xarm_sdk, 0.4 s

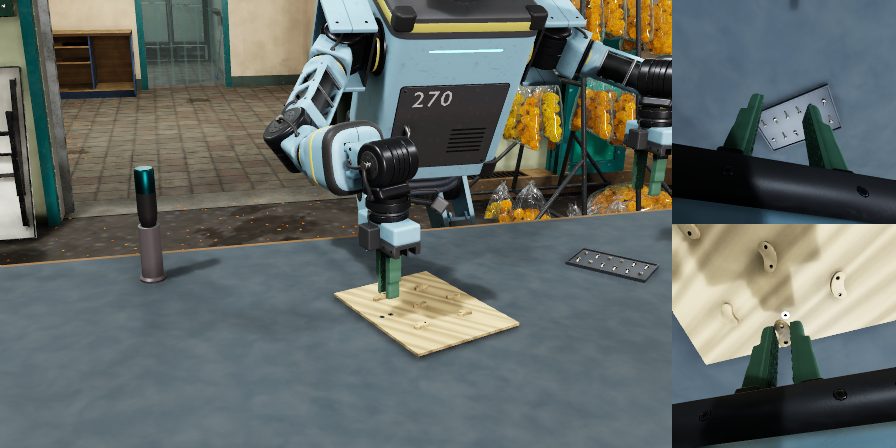R 618 -316 54, 0 3 -100, 97 24 0, 13. L 462 261 142, 0 1 -100, 100 1 0, 39. Base. Camera 1589 -647 513, -92 23 -32, 24 97 0
right.set_servo_cartesian([617.6, -316.2, 54.3, 179.7, -1.9, 103.6])
right.set_gripper_position(103)
left.set_servo_cartesian([461.6, 261.3, 141.7, -180.0, -0.4, 90.4])
left.set_gripper_position(299)
base.move(0.0, 0.0, 0.0)

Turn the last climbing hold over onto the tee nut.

right.set_servo_cartesian([621.7, -321.6, 33.6, 179.8, 0.1, 106.2])
right.set_gripper_position(75)
left.set_servo_cartesian([461.4, 261.3, 141.9, -180.1, -0.2, 90.5])
left.set_gripper_position(295)
base.move(0.0, -0.2, 0.0)
